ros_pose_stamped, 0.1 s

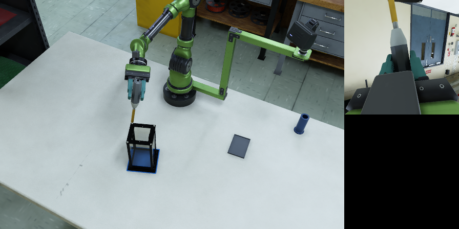R 385 -3 349, 84 42 -34, -49 86 -17, 37. Camera 1149 536 1326, -58 -29 -76, -46 89 1
pose: {position: {x: 0.3845, y: -0.0030, z: 0.3491}, orientation: {x: -0.257, y: 0.776, z: 0.080, w: 0.570}}
gripper: {position: 0.0367}

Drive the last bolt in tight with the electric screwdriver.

pose: {position: {x: 0.3846, y: -0.0033, z: 0.3489}, orientation: {x: -0.257, y: 0.776, z: 0.080, w: 0.570}}
gripper: {position: 0.0267}
